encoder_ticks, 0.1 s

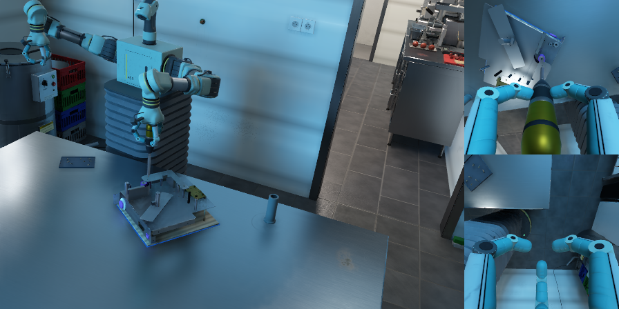R joints 120 70 -88 116 -125 147 -78, 356 -369 348, 0 0 -100, -34 -94 0, 36, tips 0 -26 133, 23 13 133, -22 13 133. L joints 105 54 -93 74 -129 127 -86, 540 425 273, -1 0 -100, 48 -88 0, 28, tips 0 22 132, 17 -12 132, -21 -9 132. Torso joints 328. Base. Camera 1734 1353 1025, -80 -39 -46, -49 86 11
3413,2846,1051,3370,625,3718,1159,36,0,-26,133,23,13,133,-22,13,133,3247,2657,986,2885,585,3496,1066,28,0,22,132,17,-12,132,-21,-9,132,328,0,0,2048

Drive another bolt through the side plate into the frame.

3413,2846,1051,3370,625,3718,1159,36,0,-26,133,23,14,133,-22,13,133,3245,2655,987,2885,585,3495,1068,13,1,8,122,-7,1,113,2,-1,115,328,0,0,2048
